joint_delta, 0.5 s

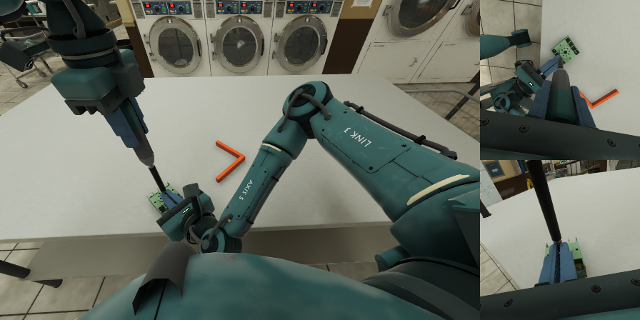R joints 87 6 -129 122 -12 -87 -59, 403 74 59, 84 48 -24, 50 -87 0, 4. L joints 114 29 -90 100 -67 97 142, 411 76 251, -1 -2 -100, 94 -35 0, 28. Torso joints 284. Base. Head -17 46. Camera 106 -24 453, 66 -21 -72, -30 -95 0

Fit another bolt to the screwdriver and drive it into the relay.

R500500500501500500500497 L493502496507493492503472 B500500500
